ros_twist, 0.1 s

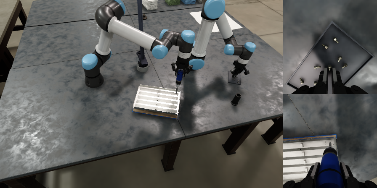R 383 156 237, 1 -1 -100, 50 86 -1, 38. L 298 702 28, -3 -1 -100, 11 -99 0, 7. Camera 1227 -321 1076, -65 16 -74, 24 97 0

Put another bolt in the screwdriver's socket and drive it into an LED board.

right_twist: {linear: {x: 0.000, y: -0.001, z: -0.003}, angular: {x: 0.00, y: 0.00, z: 0.00}}
right_gripper: {position: 0.000}
left_twist: {linear: {x: 0.000, y: 0.000, z: 0.000}, angular: {x: 0.00, y: 0.00, z: 0.00}}
left_gripper: {position: 0.008}
